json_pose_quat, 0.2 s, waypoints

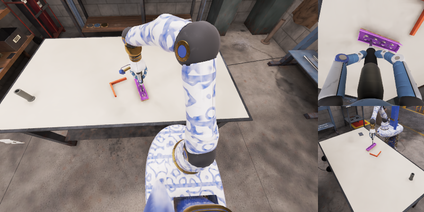R 492 237 167, 4 0 -100, 99 12 4, 23, tips 0 -20 146, 16 9 146, -17 9 146. Base. Camera 5 148 700, 48 -2 -88, -5 -100 0
{"arm": {"position": [0.492, 0.237, 0.167], "rotation": [0.015, 0.663, 0.748, 0.012], "gripper": 0.023, "thumb": [0.000, -0.020, 0.146], "index": [0.016, 0.009, 0.146], "middle": [-0.017, 0.009, 0.146]}, "base": [0.000, 0.000, 0.000]}

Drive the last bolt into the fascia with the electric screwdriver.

{"arm": {"position": [0.493, 0.238, 0.167], "gripper": 0.008, "thumb": [-0.002, 0.003, 0.134], "index": [-0.007, -0.004, 0.131], "middle": [0.011, -0.010, 0.125]}}
